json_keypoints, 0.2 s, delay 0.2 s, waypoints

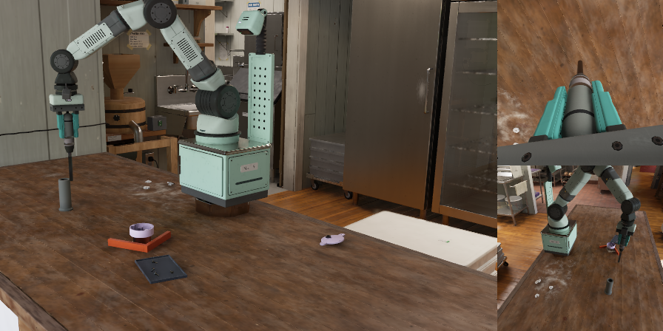R 461 -200 290, 1 1 -100, 97 -24 0, 31. Camera 1214 1442 597, -66 -71 -23, -74 68 1
{"arm": {"points": [459.9, -201.3, 410.5, 435.9, -194.2, 290.4, 485.4, -206.2, 290.6]}}

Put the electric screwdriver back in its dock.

{"arm": {"points": [437.3, -294.7, 421.2, 429.1, -289.6, 301.2, 447.2, -298.1, 301.3]}}
